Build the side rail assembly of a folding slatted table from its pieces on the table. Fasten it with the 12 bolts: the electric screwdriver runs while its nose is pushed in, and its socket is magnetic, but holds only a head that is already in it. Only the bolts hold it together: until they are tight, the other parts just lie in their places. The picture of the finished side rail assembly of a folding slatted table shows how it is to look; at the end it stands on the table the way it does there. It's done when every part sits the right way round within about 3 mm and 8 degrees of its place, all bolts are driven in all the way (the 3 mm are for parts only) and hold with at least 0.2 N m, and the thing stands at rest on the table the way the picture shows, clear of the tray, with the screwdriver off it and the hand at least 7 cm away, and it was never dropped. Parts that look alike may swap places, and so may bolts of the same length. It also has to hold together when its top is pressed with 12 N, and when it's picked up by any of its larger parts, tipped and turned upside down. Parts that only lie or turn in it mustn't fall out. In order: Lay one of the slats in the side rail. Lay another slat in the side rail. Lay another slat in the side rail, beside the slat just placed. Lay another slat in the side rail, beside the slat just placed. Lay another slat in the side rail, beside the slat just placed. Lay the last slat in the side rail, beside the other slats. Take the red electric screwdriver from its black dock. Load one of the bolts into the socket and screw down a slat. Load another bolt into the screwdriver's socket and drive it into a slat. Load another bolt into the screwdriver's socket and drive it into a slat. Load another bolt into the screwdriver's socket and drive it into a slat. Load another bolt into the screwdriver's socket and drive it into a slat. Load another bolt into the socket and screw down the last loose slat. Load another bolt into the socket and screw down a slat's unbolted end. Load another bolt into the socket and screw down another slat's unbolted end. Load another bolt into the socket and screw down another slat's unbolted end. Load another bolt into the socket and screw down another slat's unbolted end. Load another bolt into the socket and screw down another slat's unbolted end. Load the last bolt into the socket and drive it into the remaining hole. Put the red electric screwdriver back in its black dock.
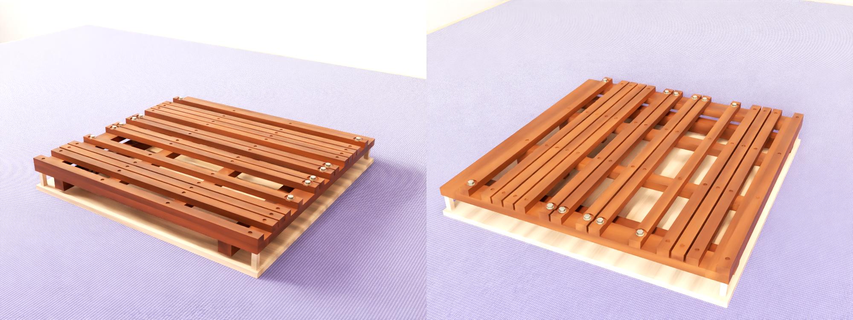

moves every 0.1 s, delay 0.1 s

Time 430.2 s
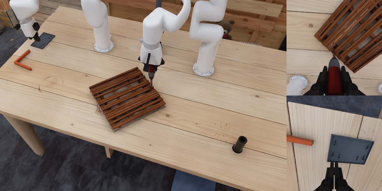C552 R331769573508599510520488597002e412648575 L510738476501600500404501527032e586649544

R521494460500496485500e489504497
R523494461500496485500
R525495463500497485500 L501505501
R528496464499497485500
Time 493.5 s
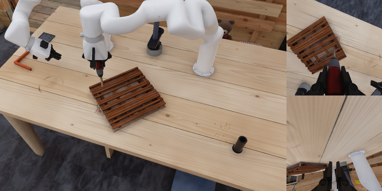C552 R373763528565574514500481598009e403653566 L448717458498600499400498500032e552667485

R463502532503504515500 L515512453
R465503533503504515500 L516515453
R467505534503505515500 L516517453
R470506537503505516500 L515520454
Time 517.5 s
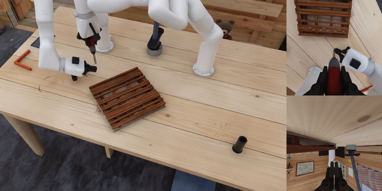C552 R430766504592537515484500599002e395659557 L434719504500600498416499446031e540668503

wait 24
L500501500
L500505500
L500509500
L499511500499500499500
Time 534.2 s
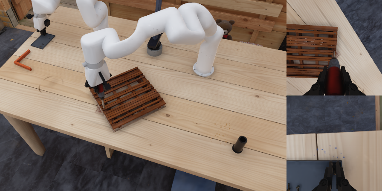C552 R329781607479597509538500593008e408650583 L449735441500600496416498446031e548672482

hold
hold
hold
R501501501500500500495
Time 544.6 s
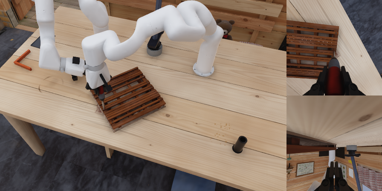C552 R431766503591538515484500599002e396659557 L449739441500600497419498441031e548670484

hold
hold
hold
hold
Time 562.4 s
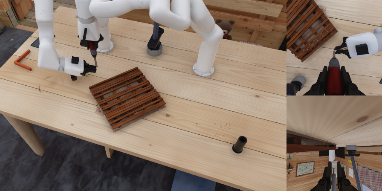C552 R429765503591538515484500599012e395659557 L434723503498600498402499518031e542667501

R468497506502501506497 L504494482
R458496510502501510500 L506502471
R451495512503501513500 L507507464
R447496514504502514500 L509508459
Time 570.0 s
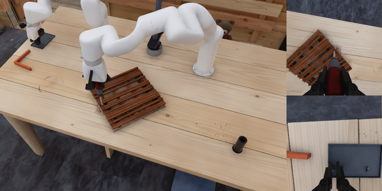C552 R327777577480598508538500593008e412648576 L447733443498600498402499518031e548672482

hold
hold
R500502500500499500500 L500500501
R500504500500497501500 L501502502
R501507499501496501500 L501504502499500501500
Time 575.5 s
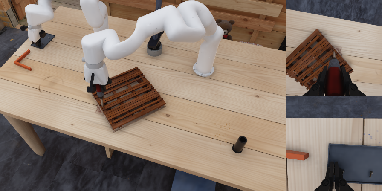C552 R328780577479597508533500594002e409649577 L447738444498600498402498518031e548670484

R502485493501499498500
R504486485501498494500 L500506500
R506488475501497491500 L500506500
R510489466501497488500
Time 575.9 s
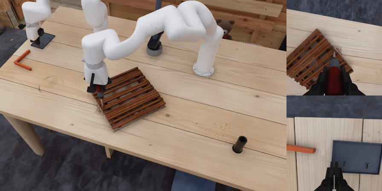C552 R329774573484598508531497595002e414647576 L447738444498600498402498518031e548670484

R516489461502496485500 L501507500
R518488460502495484500
R521489459501495483500
R524491461501496483500 L500506500
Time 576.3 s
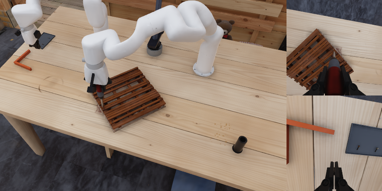C552 R336770556504599510524489597002e416647572 L447738444498600498402498518031e548670484

R525490461500495483500
R528491462500495482500 L500507500
R531493465500496482500e485505496
R533494466500496483500
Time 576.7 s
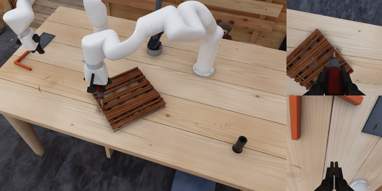C552 R347766540527596512514484598002e413648569 L447738444498600498402498518031e548670484

R535496469499496483500
R537497470499496483500
R540497472499496483500 L500507500
R543497473498496483500
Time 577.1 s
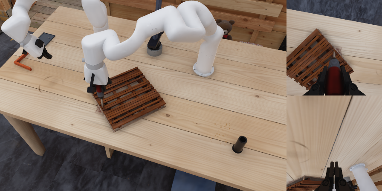C552 R363764527548587514503483598002e408650567 L447739444498600498402498518031e548670484

R545499475498496483500
R547501477498497483500
R549501478498497483500
R552501479497497483500
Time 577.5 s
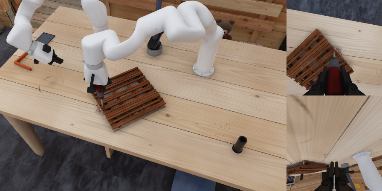C552 R382763516567573515494486599002e404652564 L447739444498600498402498518031e548670484

R553500481497498483500e490506496 L501507500
R554501484497498484500
R554503486497498485500
R555504486497498486500
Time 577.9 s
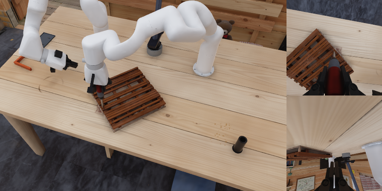C552 R405763509582556515487492599002e400655561 L447739444498600498402498518031e548670484

R555504487497499486500
R546503490497500488500 L500507500
R536503494498500491500
R517502496499501496500
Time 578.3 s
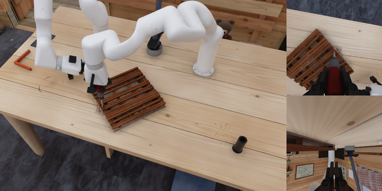C552 R427765504591540516484498599002e396658557 L447739444498600498402498518031e548670484

R507501498
hold
R500501500500500500500
hold
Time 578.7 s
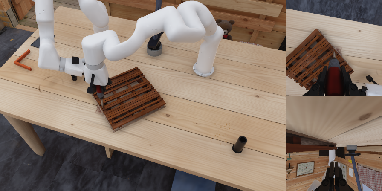C552 R430765503592537515484499599002e396659557 L447739444498600498402498518031e548670484

L500507500
hold
hold
hold
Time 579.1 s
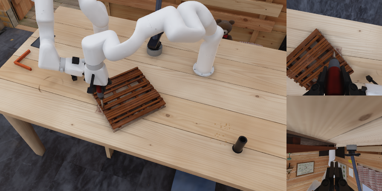C552 R430765503592537515484499599002e395659557 L447739444498600498402498518031e548671483

hold
hold
L500507500
hold
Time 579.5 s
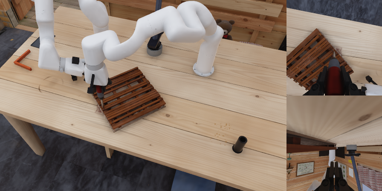C552 R430765503592537515484499599002e395659557 L447739444498600498402498517031e548671483

hold
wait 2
L501506500
L501504500500499500500
L501502500500497500500
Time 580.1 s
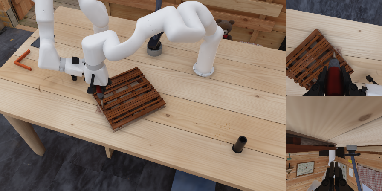C552 R430765503592537515484499599002e395659557 L447739444498600498402498518031e548671483

L500499500500496500500
L501496501499497500500
L501495501
L501492500
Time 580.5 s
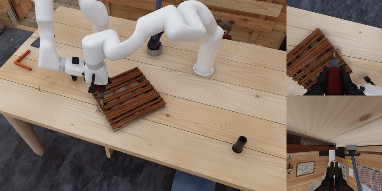C552 R430765503592537515484499599002e395659557 L447739444497600497401498513031e548670484

L500491499
L500494500
hold
hold
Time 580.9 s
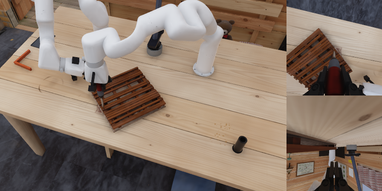C552 R430765503592537515484499599002e395659557 L448737444498600497401498513031e549669484

hold
hold
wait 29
L500495501
L499489503500499500500
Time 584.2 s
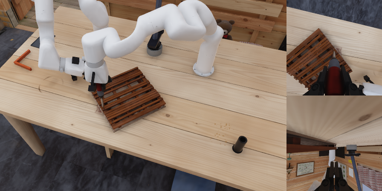C552 R430765503592537515484499599002e395659557 L448736444498600497401498513031e549669484

L497486509500498500500
L496489518501498500500
L494492529501496500500
L492489539500495500500
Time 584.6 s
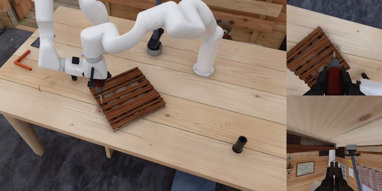C552 R430765503592537515484499599002e395659557 L447732448498600498401498511031e548668486

L490487549500494500500
L490488549500493499500
L489488549500493499500
L489487549500493500500
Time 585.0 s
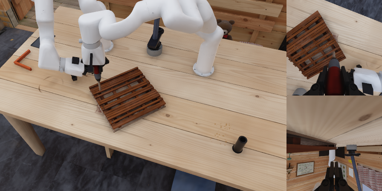C552 R430765503592537515484499599002e395659557 L443728467498600498400498502031e548665493

L489486548500493500500
L489486546501494500500
L489487546501494500500
L490487541500494500500
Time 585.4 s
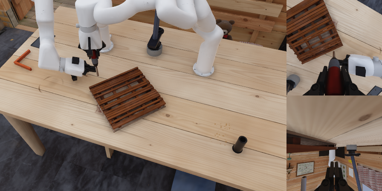C552 R430765503592537515484499599002e395659557 L438722488499600498400498491031e545664500

L492490534500495499500
L495495523500497499500
L497497512
L498498505
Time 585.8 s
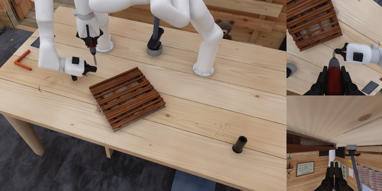C552 R430765503592537515484499599002e395659557 L434718502499600498401499484031e541666505

hold
hold
hold
hold
hold
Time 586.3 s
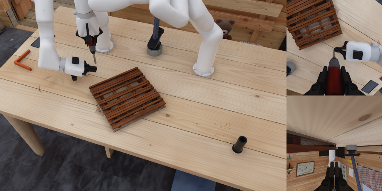C552 R430765503592537515484499599002e395659557 L434718504499600498401499484031e540667506

hold
hold
hold
hold
hold
L500499500500499500500
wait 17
L500500500
L500503500
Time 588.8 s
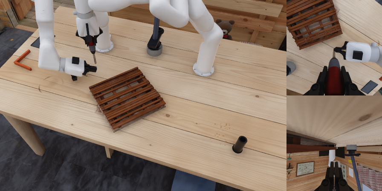C552 R430765503592537515484499599002e395659557 L434718504499600498401499483031e540667506

L500508499
L499511499
L498512499
L499509500500500499500
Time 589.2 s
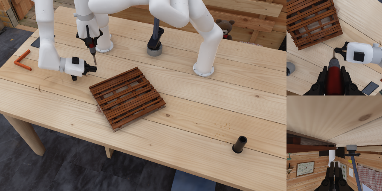C552 R430765503592537515484499599002e395659557 L434721503499600498401499483031e540667505

R500499500 L500506499
L500502500
L501502500
L501503500
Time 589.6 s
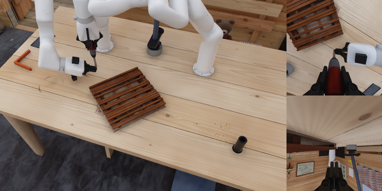C552 R430765503592537515484499599002e396659557 L433724503500600498401500483031e540667505

L500502500
L500501500
hold
hold
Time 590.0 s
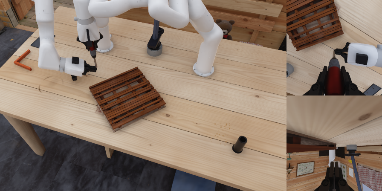C552 R430765503592537515484499599002e396659557 L433725503500600498401500483031e540667505

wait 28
R500500500500500500514
R500500500500500500506
L500500500
hold
hold
hold
hold
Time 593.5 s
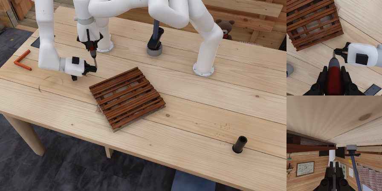C552 R430765503591538515484499599011e396659557 L434726503501600498401500483031e540667505

hold
hold
R496499500 L500493500
R491498499 L500487499
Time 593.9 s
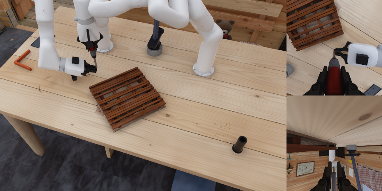C552 R430765503592537515484499599012e396659557 L434726503501600498401500483031e540667505

R485498500503502502500 L500486495
R481498502508503503497 L502491488
R473497505514506506507 L505499476500500500500
R465497507519510509500 L507504465e509497485
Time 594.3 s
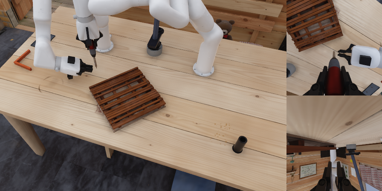C552 R423764503591539515488491599012e395659557 L434721500500600498401500483031e540667505

R459497510523513511500 L509508458
R456497512525515512500 L510509452
R456497514525516512500 L510509450
R457498514525516512500 L510509450500500501500
